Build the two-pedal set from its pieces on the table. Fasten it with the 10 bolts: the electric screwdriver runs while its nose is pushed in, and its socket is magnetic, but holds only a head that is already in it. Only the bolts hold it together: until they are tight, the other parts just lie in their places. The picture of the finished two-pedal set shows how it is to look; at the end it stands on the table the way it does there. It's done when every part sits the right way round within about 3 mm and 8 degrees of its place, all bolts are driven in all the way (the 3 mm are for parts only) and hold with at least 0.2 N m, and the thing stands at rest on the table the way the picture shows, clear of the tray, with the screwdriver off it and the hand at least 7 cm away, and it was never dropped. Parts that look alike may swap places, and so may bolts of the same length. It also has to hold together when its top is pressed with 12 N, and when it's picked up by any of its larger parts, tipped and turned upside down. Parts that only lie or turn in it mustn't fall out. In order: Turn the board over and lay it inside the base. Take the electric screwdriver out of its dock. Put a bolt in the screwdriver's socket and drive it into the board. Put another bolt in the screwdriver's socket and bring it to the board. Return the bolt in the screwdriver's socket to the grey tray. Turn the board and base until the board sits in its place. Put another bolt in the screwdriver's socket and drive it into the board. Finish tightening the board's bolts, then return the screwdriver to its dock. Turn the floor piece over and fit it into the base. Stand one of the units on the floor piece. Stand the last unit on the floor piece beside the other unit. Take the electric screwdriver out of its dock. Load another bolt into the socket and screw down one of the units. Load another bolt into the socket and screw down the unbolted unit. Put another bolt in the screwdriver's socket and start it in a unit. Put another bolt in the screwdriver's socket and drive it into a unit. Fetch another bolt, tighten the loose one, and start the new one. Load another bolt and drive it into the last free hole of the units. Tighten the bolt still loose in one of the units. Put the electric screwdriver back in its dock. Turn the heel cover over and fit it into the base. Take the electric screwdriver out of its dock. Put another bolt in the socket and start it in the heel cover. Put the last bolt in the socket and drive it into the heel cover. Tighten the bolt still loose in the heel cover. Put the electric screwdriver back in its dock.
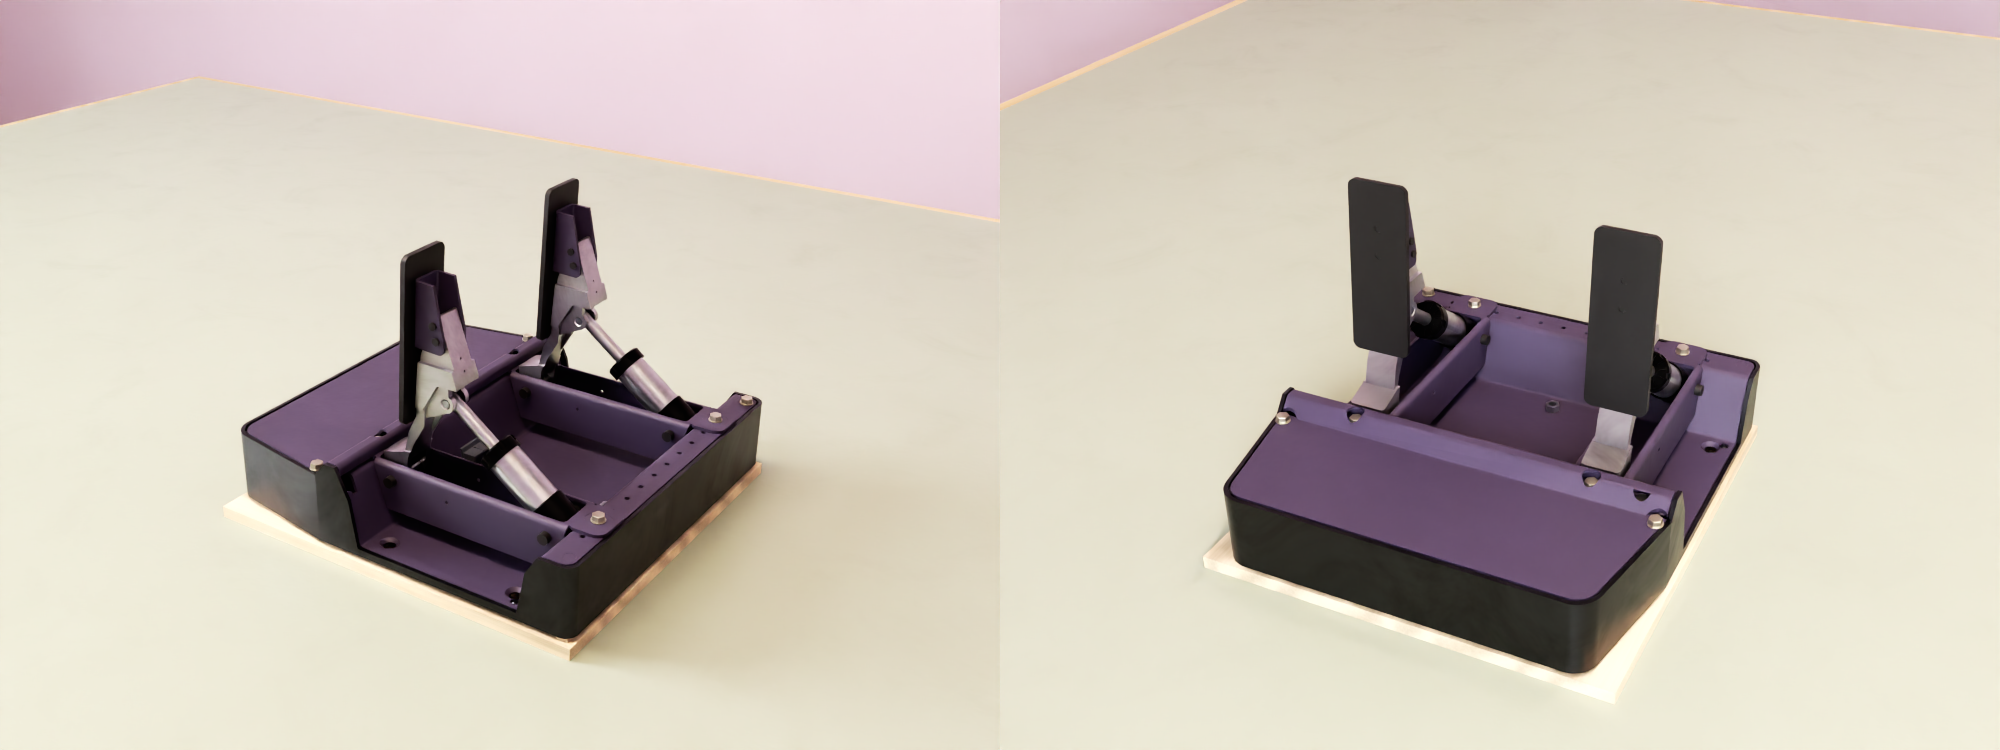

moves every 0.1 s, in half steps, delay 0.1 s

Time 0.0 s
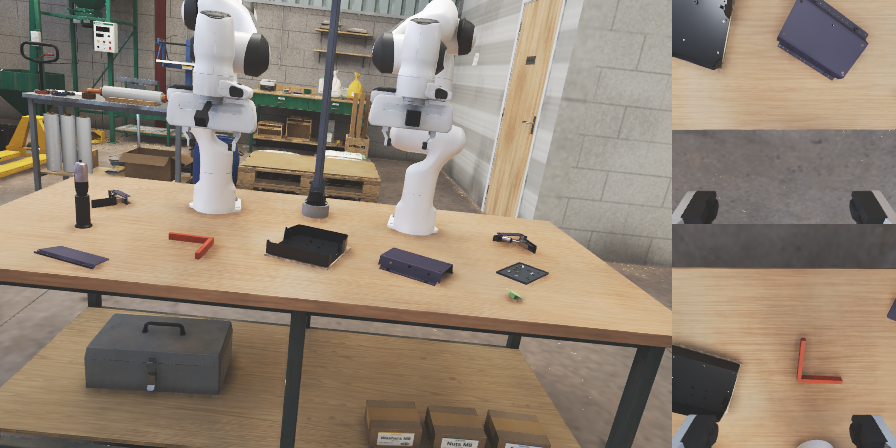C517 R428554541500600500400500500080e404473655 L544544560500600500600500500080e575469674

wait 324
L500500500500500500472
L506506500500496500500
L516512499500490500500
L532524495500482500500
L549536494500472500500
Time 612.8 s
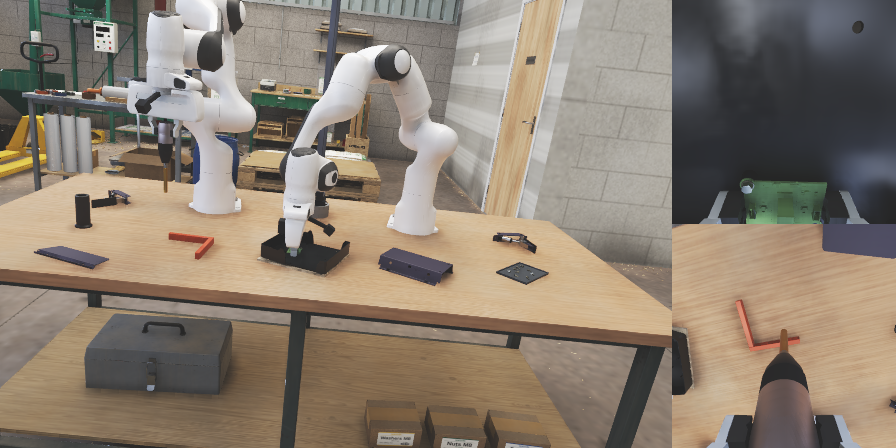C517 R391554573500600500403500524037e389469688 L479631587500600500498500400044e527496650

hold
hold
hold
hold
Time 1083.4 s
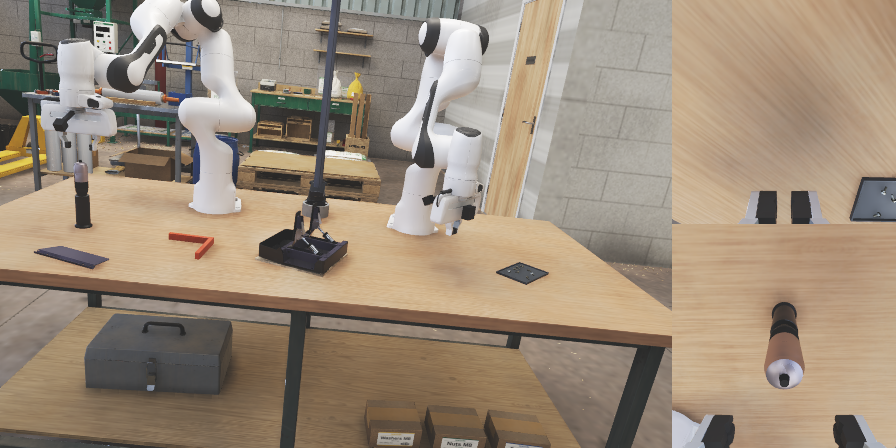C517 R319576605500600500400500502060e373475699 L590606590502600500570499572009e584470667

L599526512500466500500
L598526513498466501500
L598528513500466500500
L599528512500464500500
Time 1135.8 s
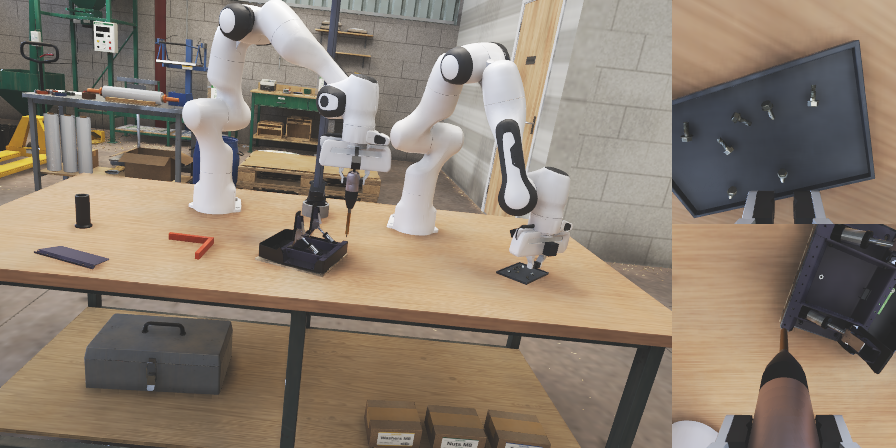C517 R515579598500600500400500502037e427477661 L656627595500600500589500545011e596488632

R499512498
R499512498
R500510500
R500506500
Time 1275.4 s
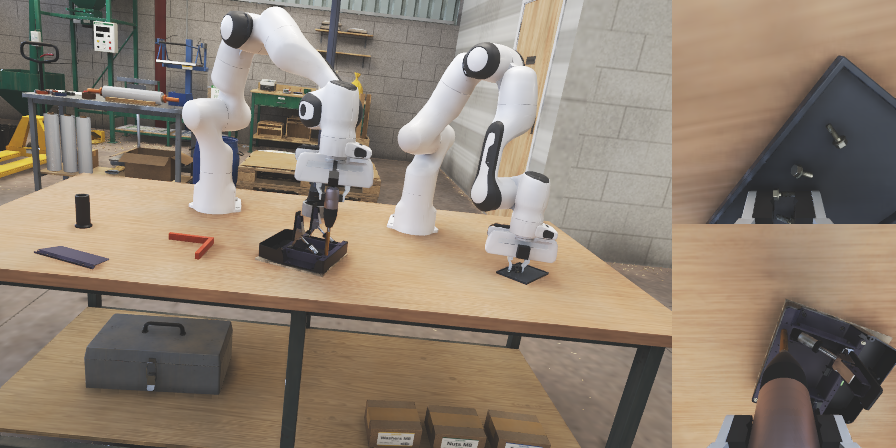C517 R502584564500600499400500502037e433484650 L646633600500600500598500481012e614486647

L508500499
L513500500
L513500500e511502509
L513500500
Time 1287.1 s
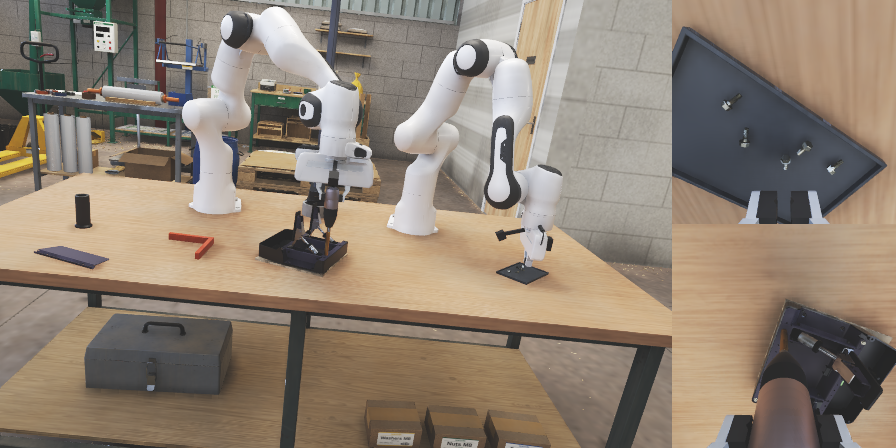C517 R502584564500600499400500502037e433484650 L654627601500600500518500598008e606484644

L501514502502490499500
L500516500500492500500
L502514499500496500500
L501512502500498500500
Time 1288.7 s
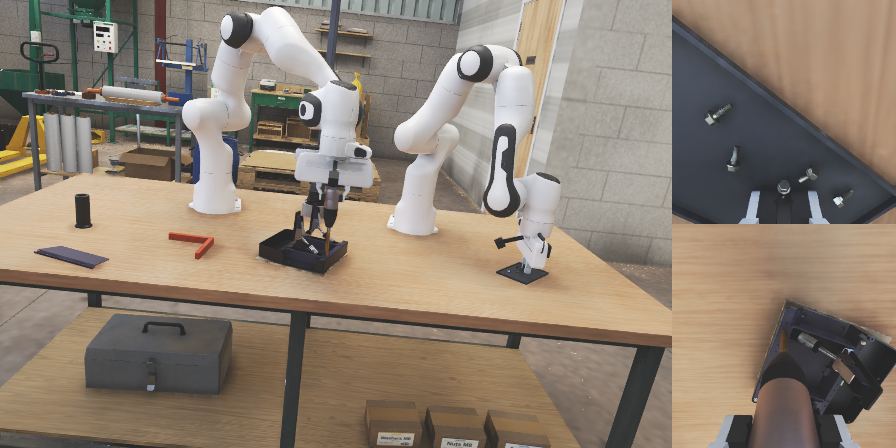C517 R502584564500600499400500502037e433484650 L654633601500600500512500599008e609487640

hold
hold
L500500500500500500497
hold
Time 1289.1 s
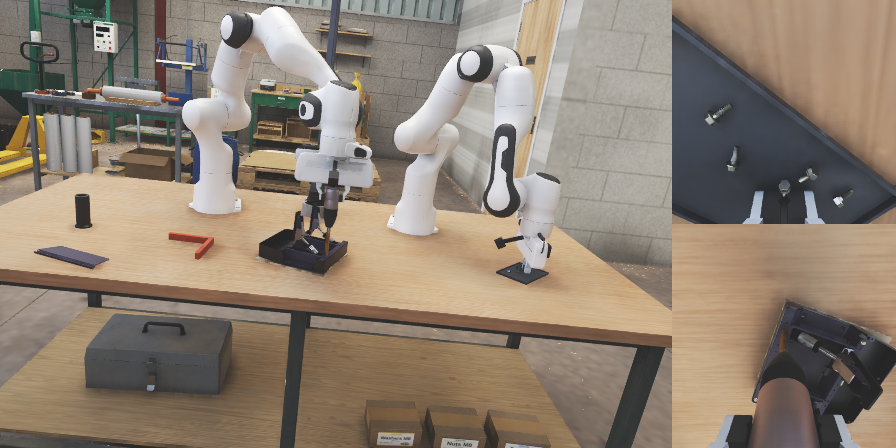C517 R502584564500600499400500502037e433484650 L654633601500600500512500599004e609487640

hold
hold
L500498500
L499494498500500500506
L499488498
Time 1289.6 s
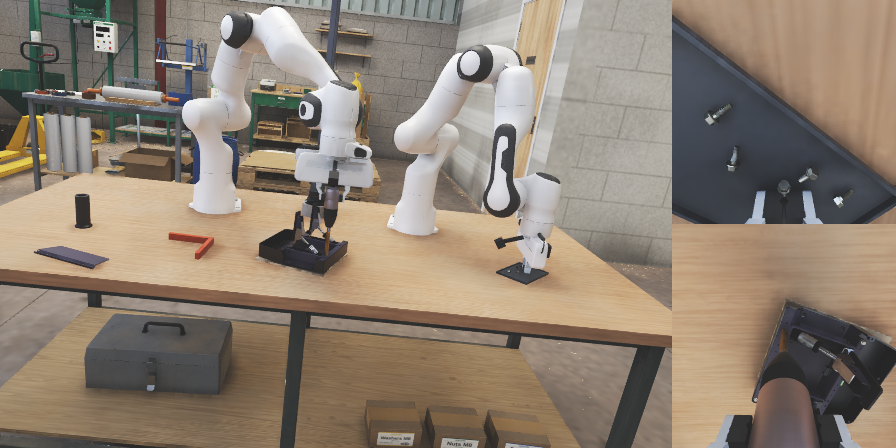C517 R502584564500600499400500502037e433484650 L654633602500600500512500599002e609487640

L500484500
L501480502
L500482500
L500488500
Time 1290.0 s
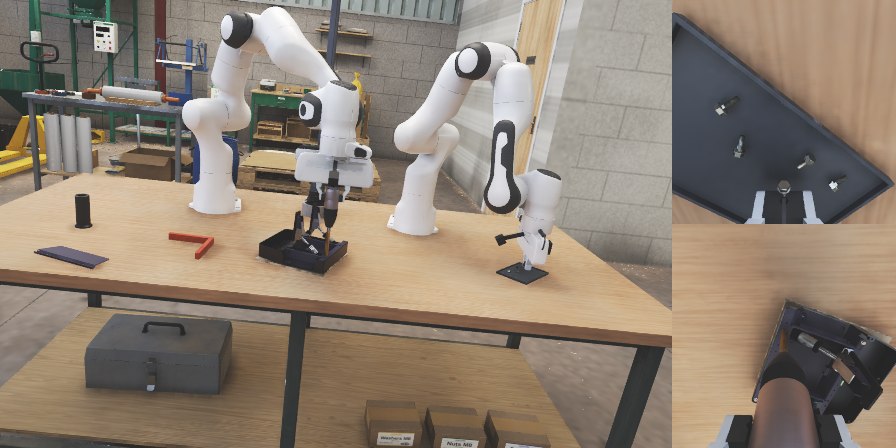C517 R502584564500600499400500502037e433484650 L654630601500600500512500599002e607485642

L499494503
hold
L500500500
hold
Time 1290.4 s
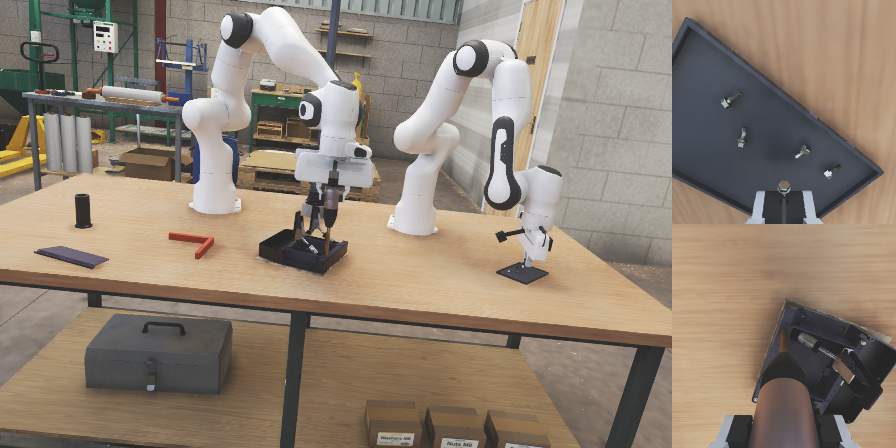C517 R502584564500600499400500502037e433484650 L654628602500600500512500599002e606484643

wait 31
L500500500500500500490
L496496499
R500498500 L486490496501500502500
R500494500 L470480493500500506500
R501488502 L453470493501498508500
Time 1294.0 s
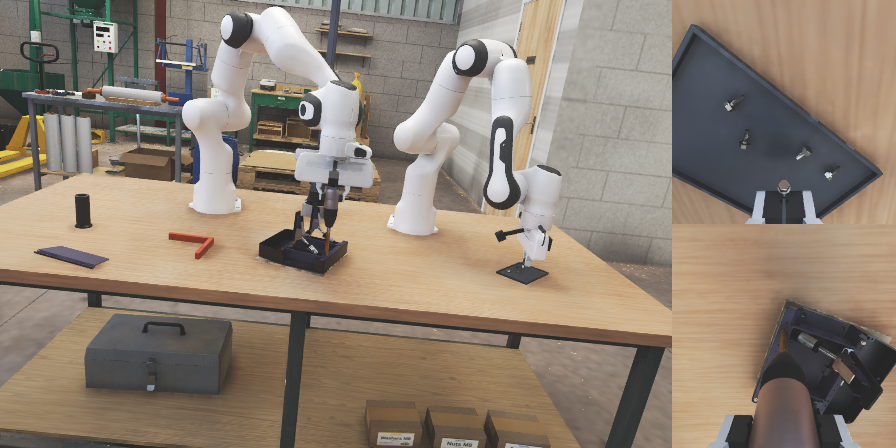C517 R502584564500600499400500502037e433484650 L652627601500600500511500599002e605483644

R504474505501500496500 L435460491502498512500
R506458511501500491500 L418458488501498515500
R509448520500500481500 L411458487500498517500
R514440529498500469500 L409462487500498519500
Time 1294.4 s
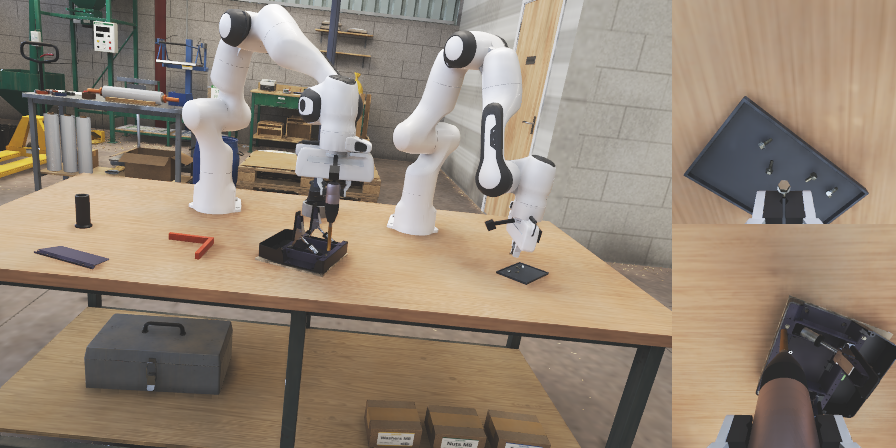C517 R502579565503600499400503502037e431482651 L639620599492600501510500600002e598477651

R519432538498500458500 L409466487503498520500
R523430543499500454500 L408470485502498518500
R527430548500500451500 L408470485500498519500
R529434547500500451500 L408466485500500519500
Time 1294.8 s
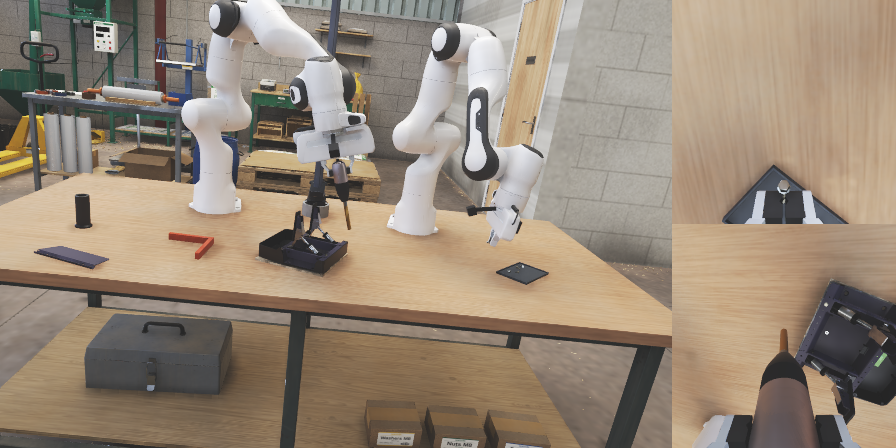C517 R506566573531595498405531501037e421475660 L620612596480598501508501600002e590473659

R530442543499500456500 L406466486500500519500
R531456540500500464500 L406466486502498518500
R525470529500500475500 L406468486503498520500
R519482519499500485500 L407468484501498521500
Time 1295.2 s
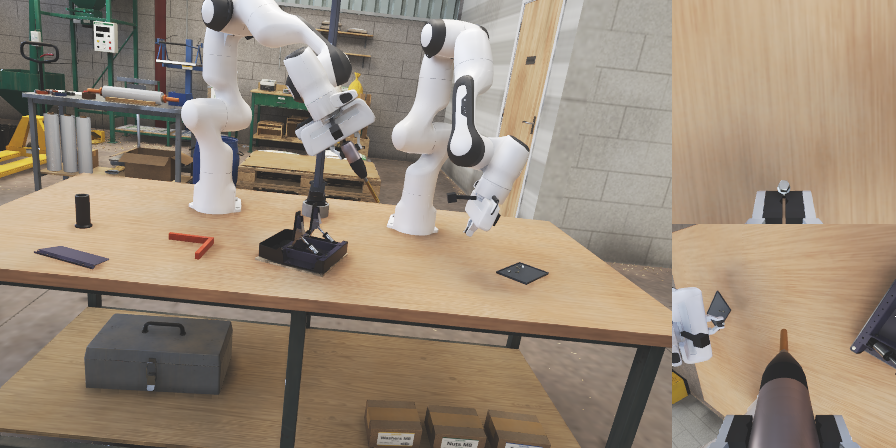C517 R513554582560580498420560501037e413471668 L600605593467595501507501600002e584470665

R511490509500500494500 L407470484500498519500
R506496504501500497500 L408470485500498519500
L406470484502498518500
L404470480502498518500
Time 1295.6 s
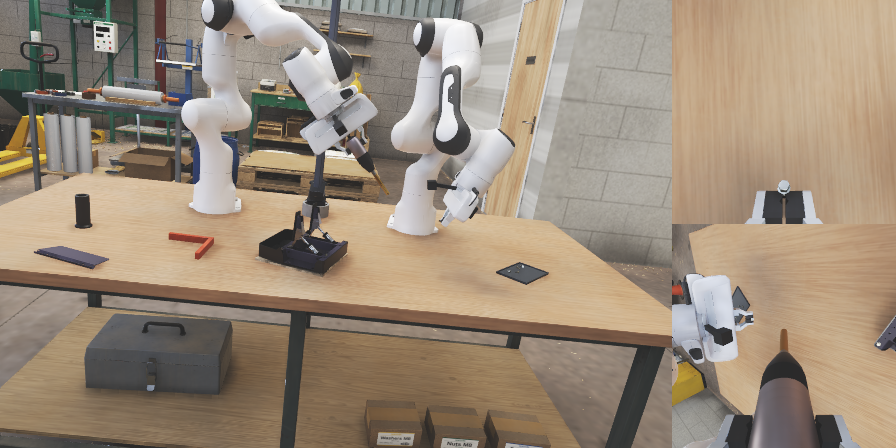C517 R515552585565576497424565501037e413471669 L580599590455589501505501600002e580469670

R498498501499500498500 L406470480500498519500
L407470482501498521500
L414472483500498519500
L421474487501500516500
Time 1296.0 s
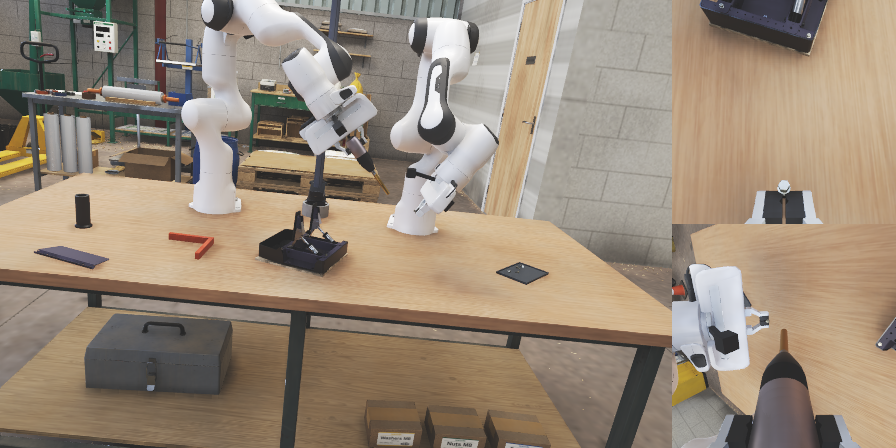C517 R515552585566575497425566501037e413471669 L560593586444583501503500600002e577469671

L440478491500500513500
L460486495501500508500
L480492496500500506500
hold
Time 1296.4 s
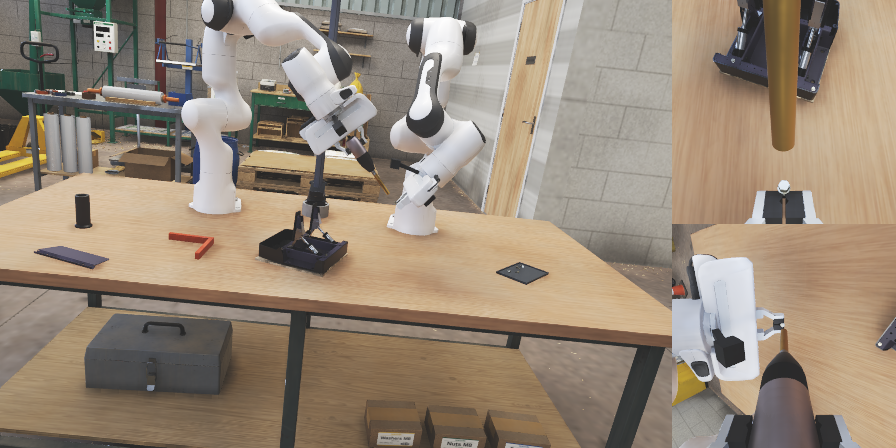C517 R515552585566575497425566501037e413471669 L547588585437578502503500600002e575469672

L499498498
hold
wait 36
R502500499
R504502499
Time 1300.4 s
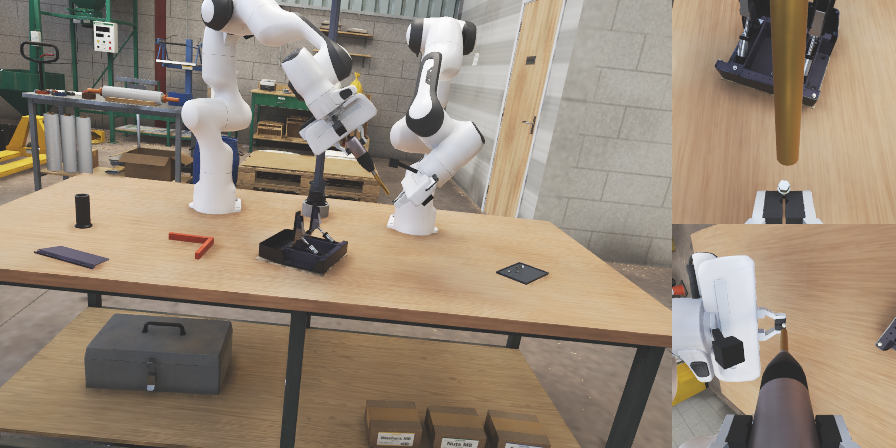C517 R515552585566575497425566501037e413471669 L546588584436577502503500600002e575469672

R506506498
R508506497
R510506499
R508506499
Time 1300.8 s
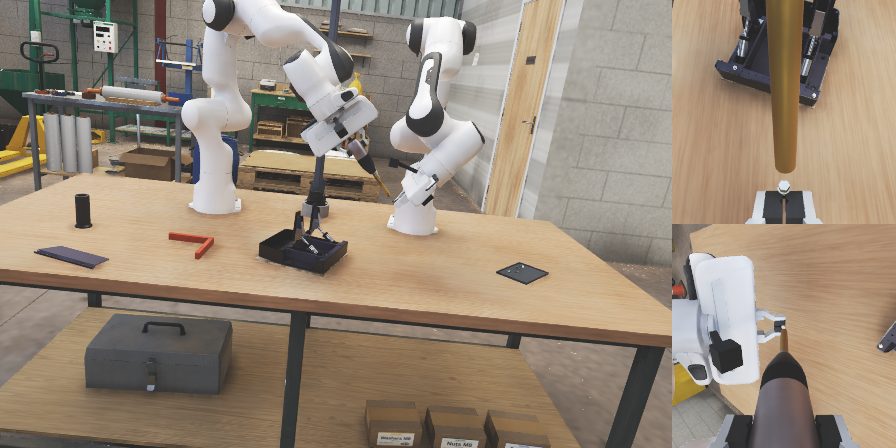C517 R516553585566575498425566501037e414471668 L546588584436577502503500600002e575469672

R506506500
R503504501
R503502501
R500500500
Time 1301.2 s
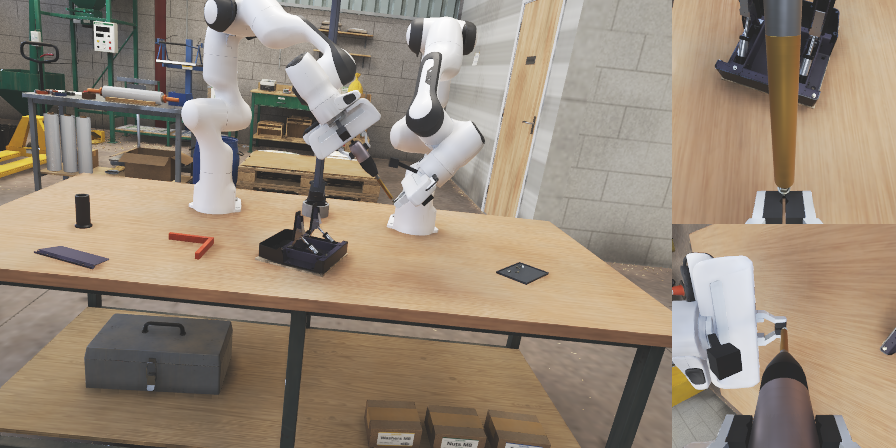C517 R518555585566575497425566501037e415472667 L546588584436577502503500600002e575469672

hold
hold
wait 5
R500500500
hold
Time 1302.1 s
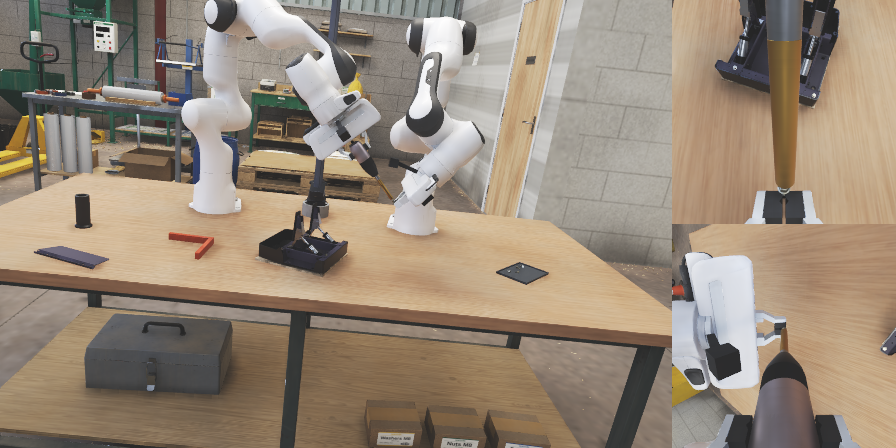C517 R518555585566575497425566501037e416472667 L546588584436577502503500600002e575469672

R502502499
R502502499
R502502499
R502500499
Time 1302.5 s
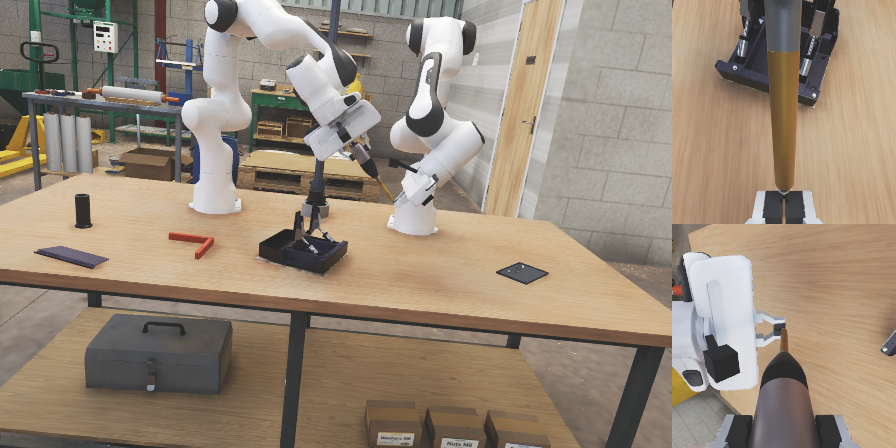C517 R518556585566575497425566501037e416472667 L546588584436577502503500600002e575469672

R503502501
R503502501
R503504501
R504504501
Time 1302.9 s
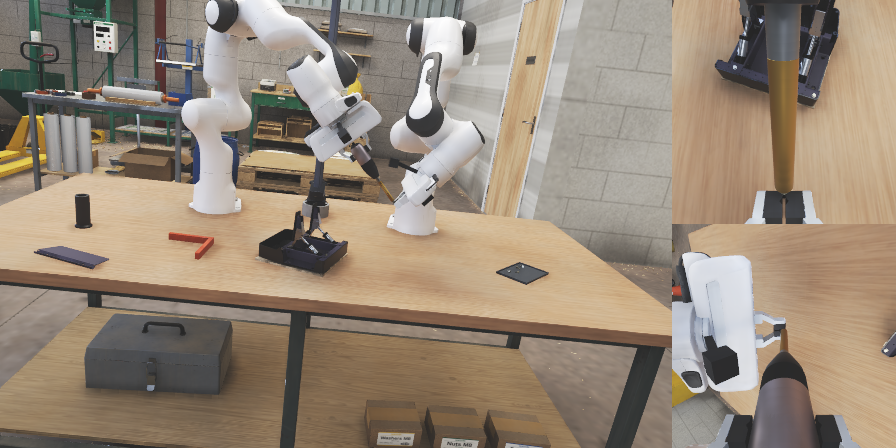C517 R519556585566575497425566501037e416472666 L546588584436577502503500600002e575469672

R506506500
R506506500
R506506500
R506506500
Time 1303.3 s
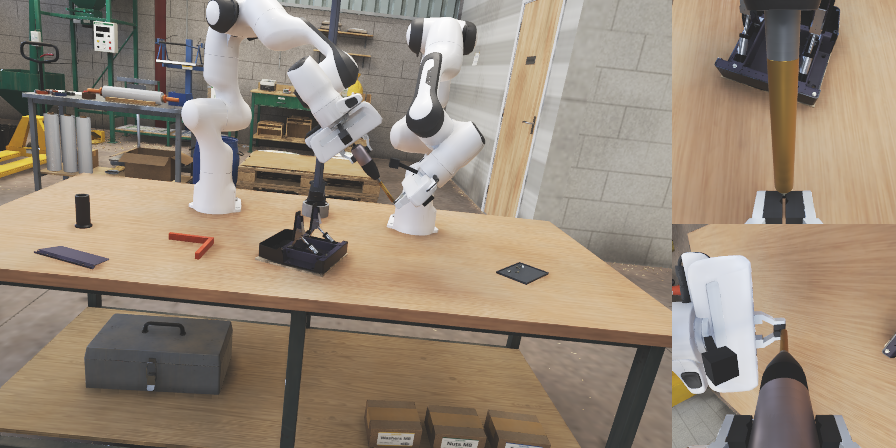C517 R519557585566575498425566501037e417472666 L546588584436577502502500600002e575469671

hold
R505506502
R505506502
hold
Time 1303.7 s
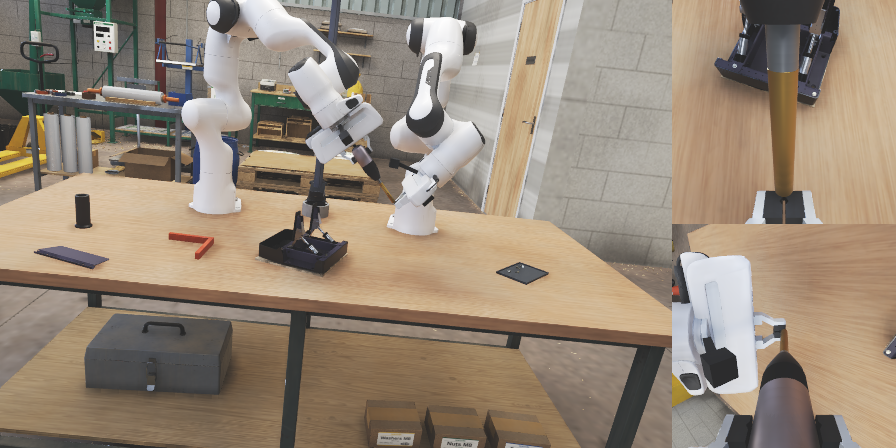C517 R520557585566575497425566501037e417473666 L546588584436577502502500600002e575469671

R504504501
hold
R502502499
R500500500
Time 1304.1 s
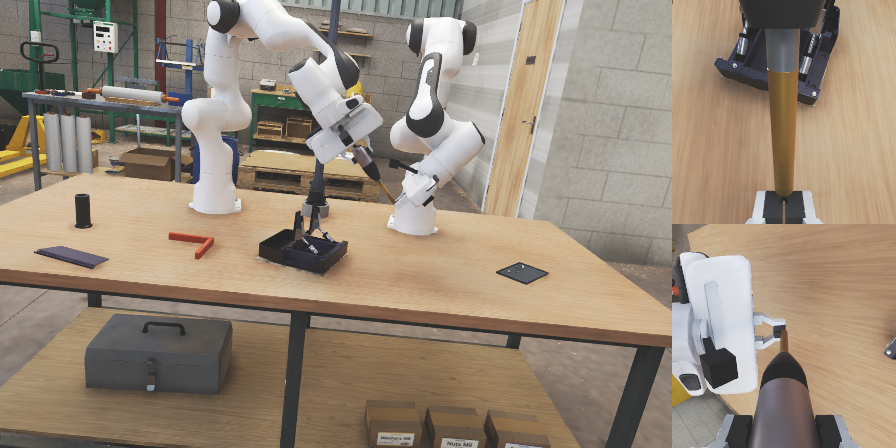C517 R520557585566575497425566501037e418473666 L547588584436577502503500600002e575469671

R498498501
R500498500
hold
R500500500
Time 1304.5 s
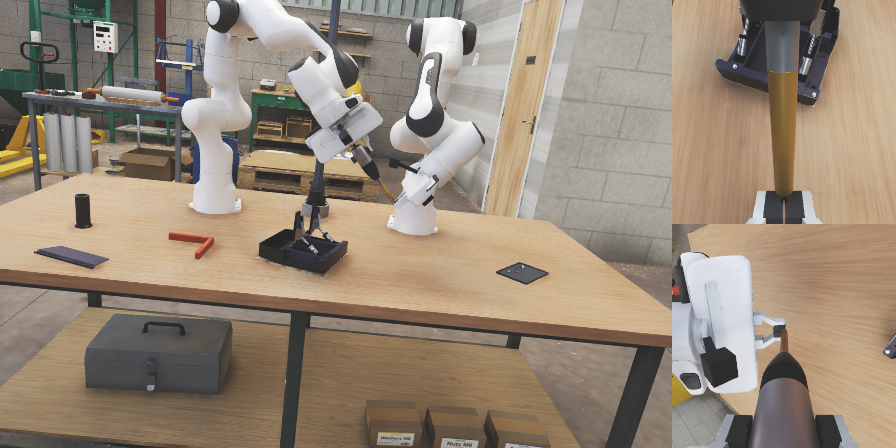C517 R520557585566575497425566501037e417472666 L546588584436577502503500600001e575469671

hold
hold
hold
hold
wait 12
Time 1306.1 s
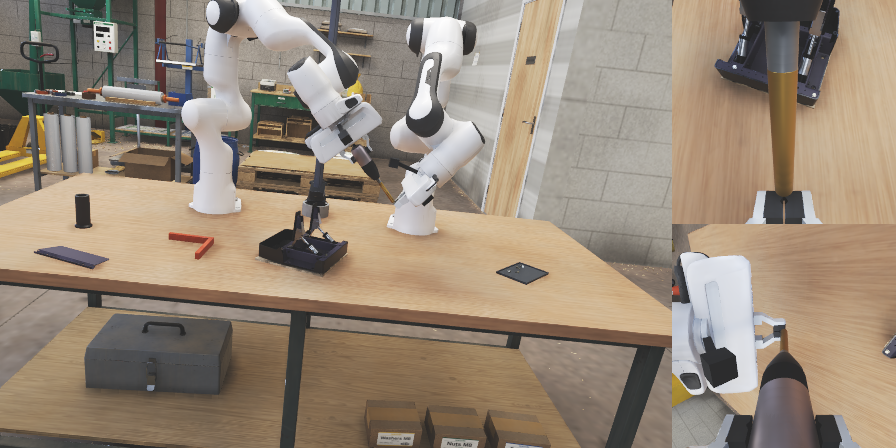C517 R519557585566575497425566501037e417472666 L546588584436577502503500600001e575469671

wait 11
L500498500500500500514
L498500501500500500510
hold
L500500500
hold
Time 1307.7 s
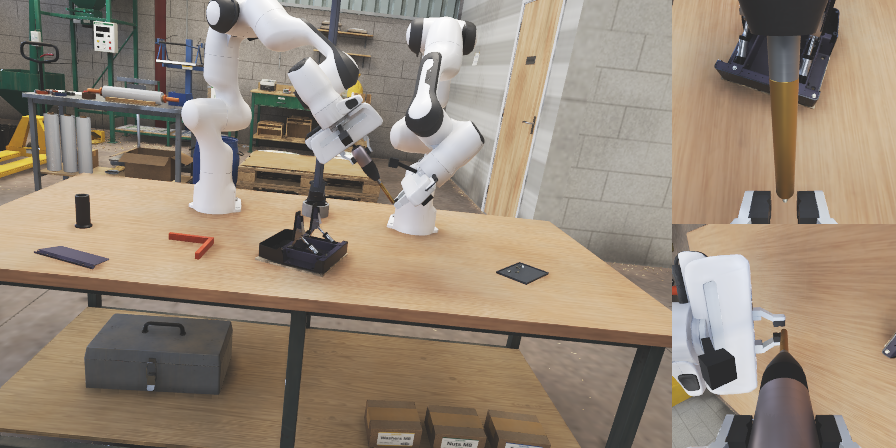C517 R520557585566575498425566501037e417473666 L546588584436577502503500600012e575469672

hold
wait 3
L503502501
R500496500 L504504501
R498494501 L511510500
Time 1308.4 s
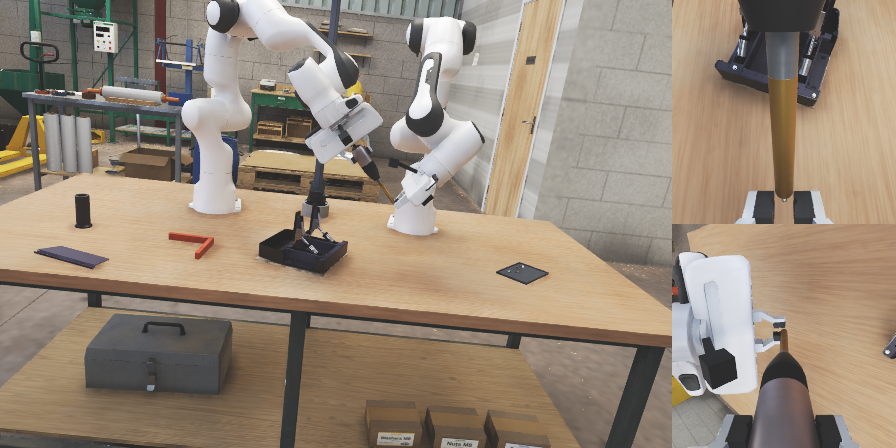C517 R520557585566575497425566501037e417472666 L546588584436577502503500600011e575469672

R494492500 L515514499499500498503
R489488500 L528520501497502497500
R487482498 L542522505496504495500
R480474498501500504500 L561524511494508489495
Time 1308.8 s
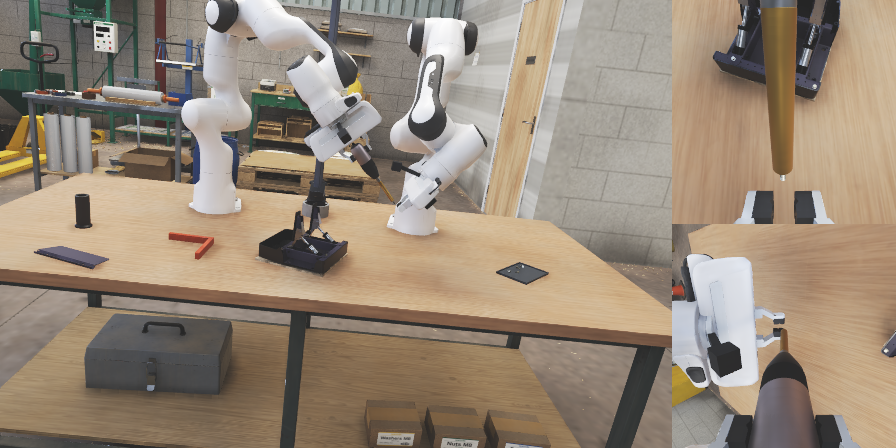C517 R518556585566575497425566501037e416472667 L550591584437577501503501600015e576470670

R471464495501500508500 L575522514491512486500
R459458491500498517500 L586524517490514484500
R446456491500498525500 L593526516490514482500
R432462488500500532500 L594528516489516481500
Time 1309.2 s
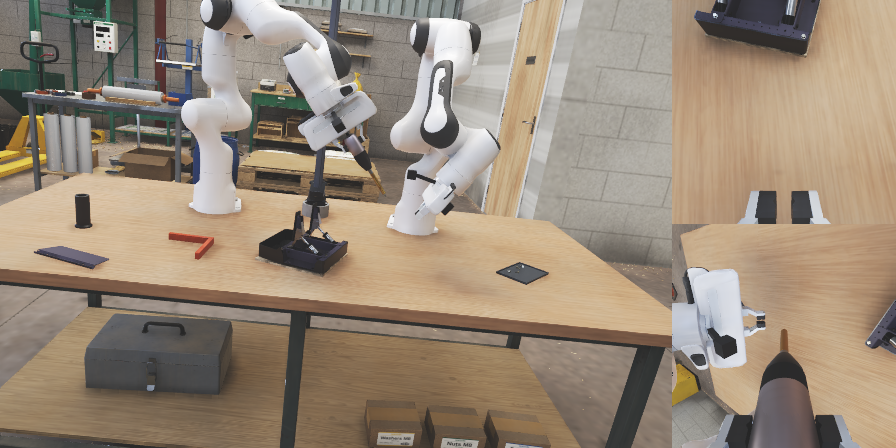C517 R512549584560580498420560501037e411471670 L565596587444583502512506599009e578470669

R420470483502500535500 L593530518489516481500
R412484480501500540500 L591532519491516480500
R410494478501500540500 L591530517493518479500
R413508482501500540500 L592530515493518479500
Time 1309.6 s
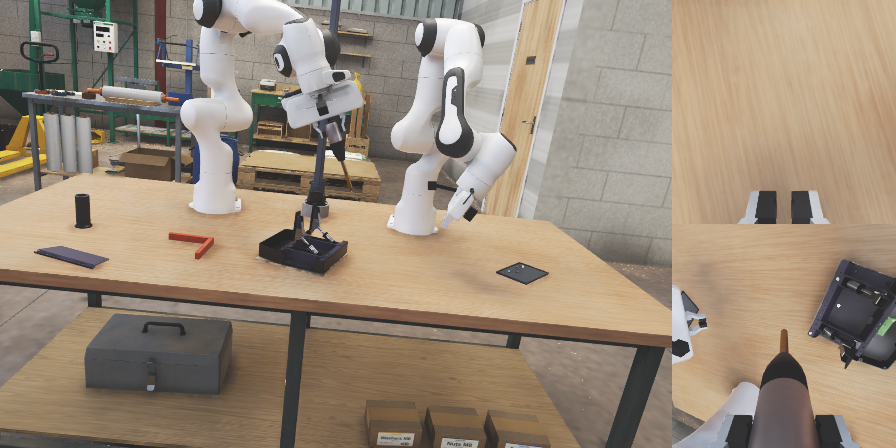C517 R496543580537593498407537501037e406469673 L585602591455589501525512596009e581470667

R420522483501500540500 L592530515492518482500
R432538488502500535500 L592532515493516481500
R444556490501500527500 L590530515493518481500
R460572495502500518500 L588528516495518480500
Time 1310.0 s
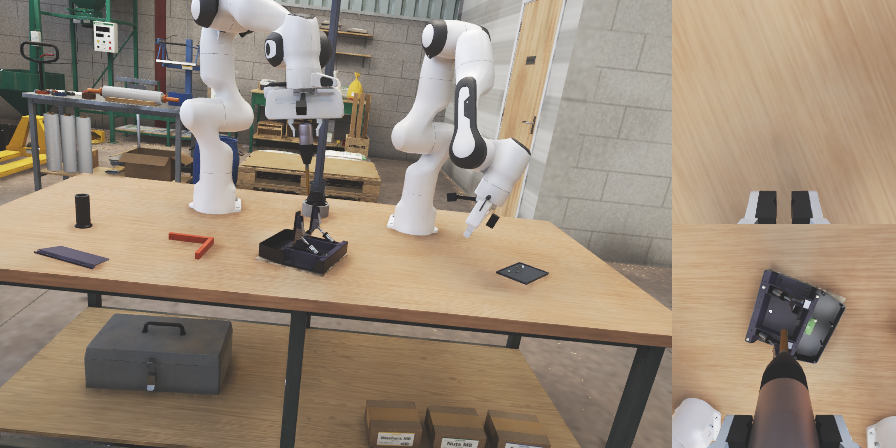C517 R479547576510600498400510502037e405469672 L604608595468595501539513591009e586471662

R478582497502500512500 L589528518495518479500
R491586499 L591530517495518479500
R498582501 L590534515495518480500
R500570500 L590536515495518480500
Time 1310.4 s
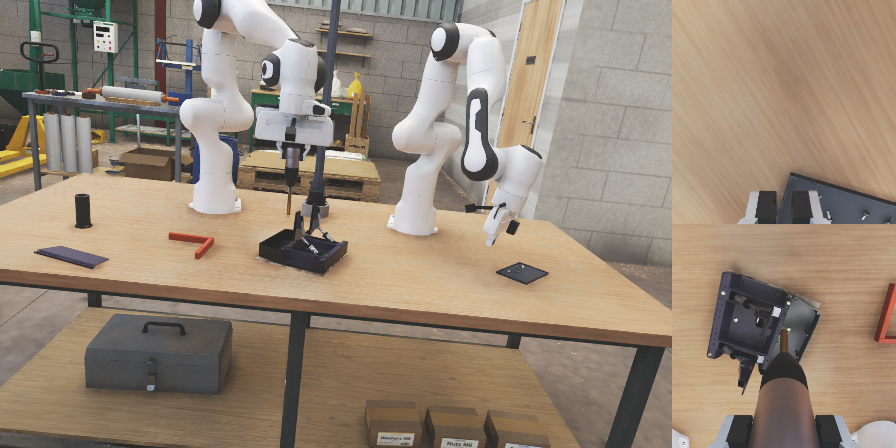C517 R473564575500600499400500502037e409471668 L623614598481598501553510584009e592474657

R500554500 L590536515497518480500e543524466
R500534500 L582536516498516482500
R500520500 L570536514499514485500
R499508498 L555530511498510488500
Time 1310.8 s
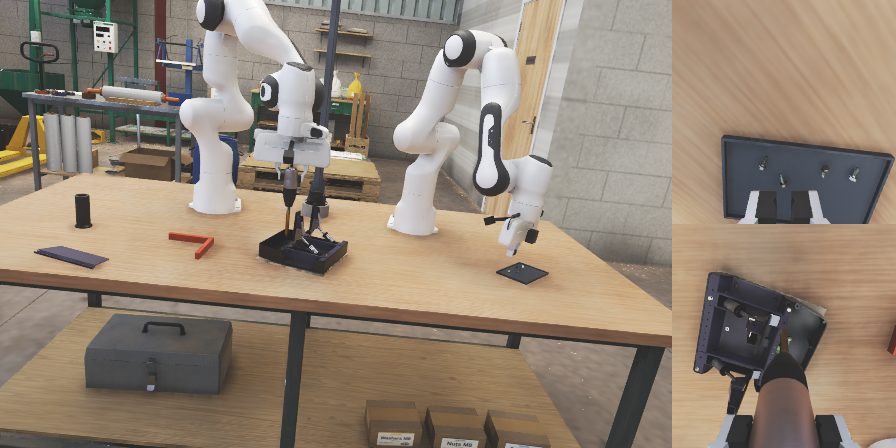C517 R473577576500600499400500502037e412472663 L642622602494600500565504576009e600478650

R500502500 L536522506497506492500
L518512502
L506506500
hold
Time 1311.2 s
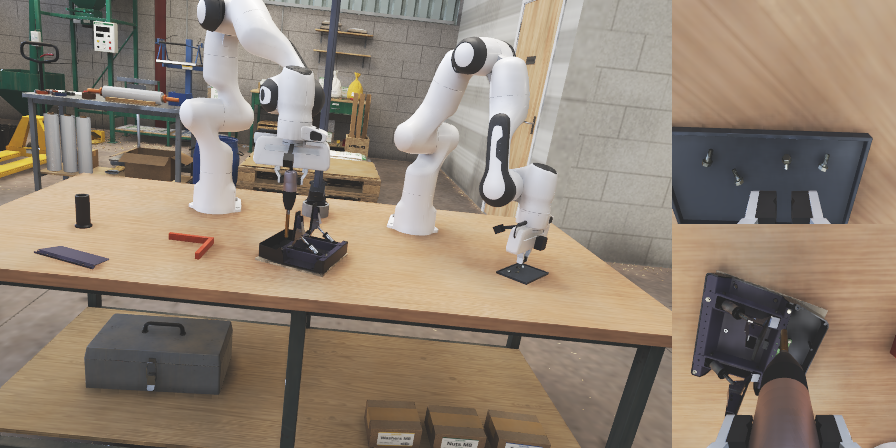C517 R473578575500600499400500502037e412472663 L650627604499600500569501572009e605482646

L500500500501500497500
hold
hold
hold
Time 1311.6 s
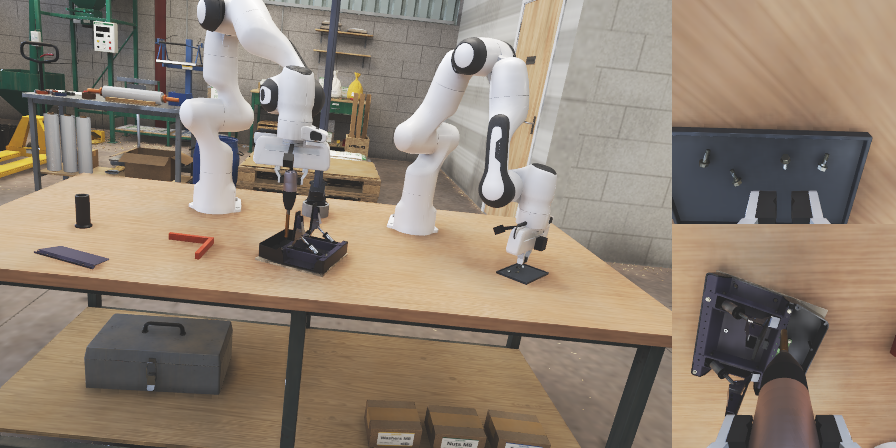C517 R473578575500600499400500502037e412472663 L650627604500600500569500572009e605482645

L500500500
hold
hold
hold
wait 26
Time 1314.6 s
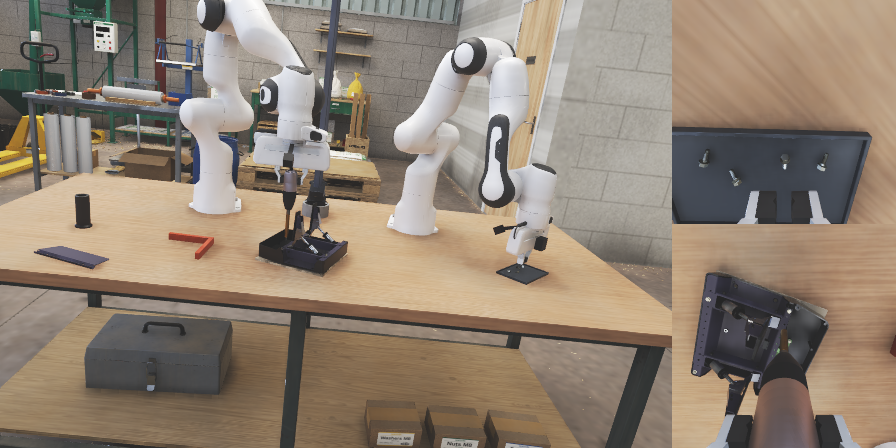C517 R473578575500600499400500502037e412472663 L651627604500600500569500572009e605482645

hold
hold
hold
hold
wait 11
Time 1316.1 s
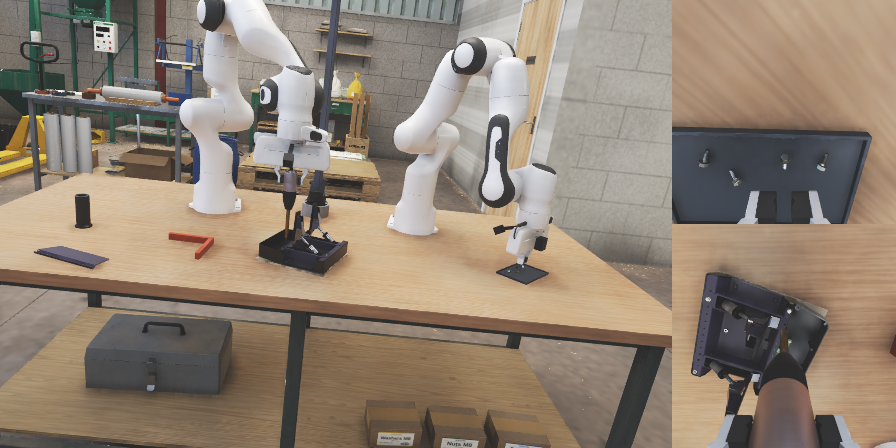C517 R473578575500600499400500502037e412472663 L651627604500600500569500572009e605482645

hold
hold
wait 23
R500502500
R499506498
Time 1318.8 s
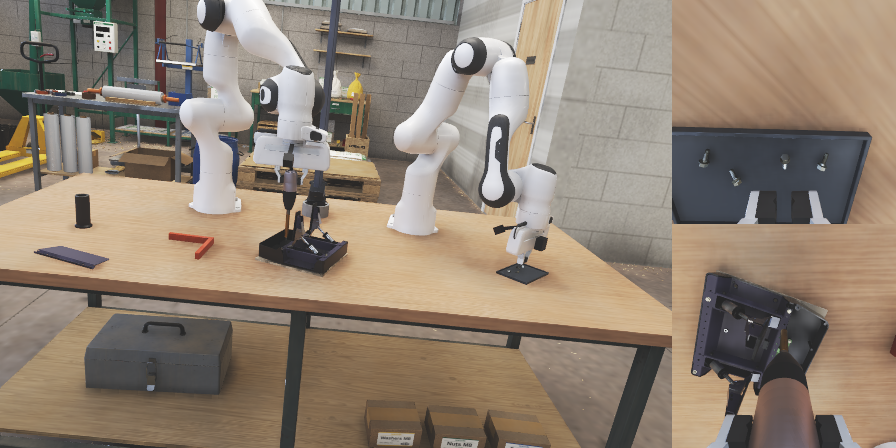C517 R473578575500600499400500502037e412472663 L651627604500600500569500572009e605482645

R499512498
R499512498
R500510500
R500506500
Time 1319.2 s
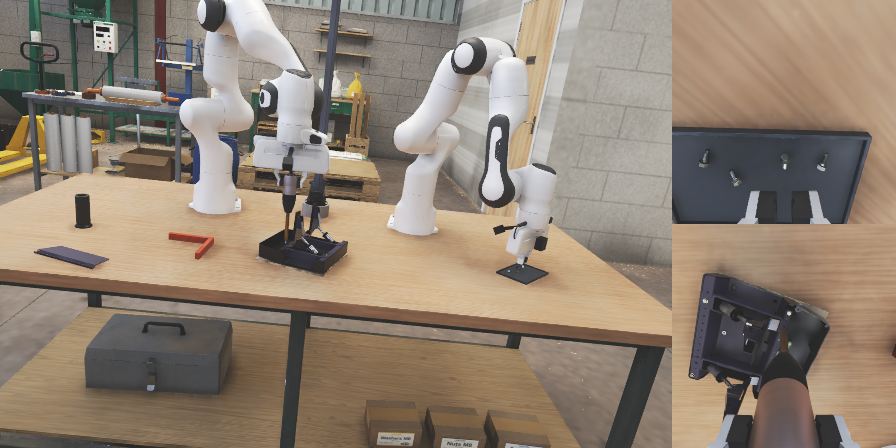C517 R473580575500600499400500502037e413473661 L651627604500600500569500572009e605482645

R500506500
R500504500
R500502500
R500502500
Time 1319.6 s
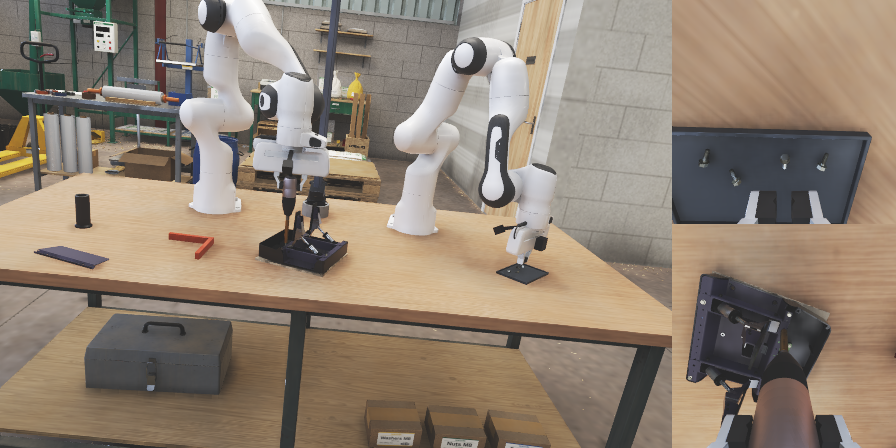C517 R473582575500600499400500502037e414473661 L651627604500600500569500572009e605482645

hold
hold
hold
R502498499
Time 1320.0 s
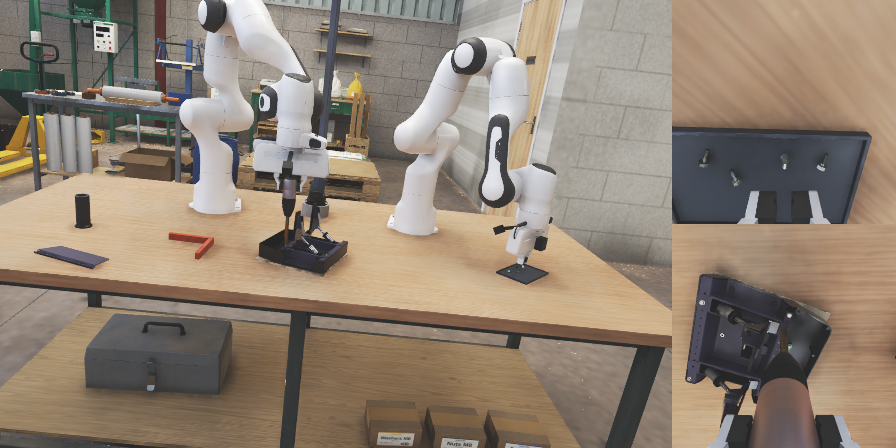C517 R473582575500600499400500502037e414473661 L651627604500600500569500572009e605482645

hold
R500500500
hold
hold
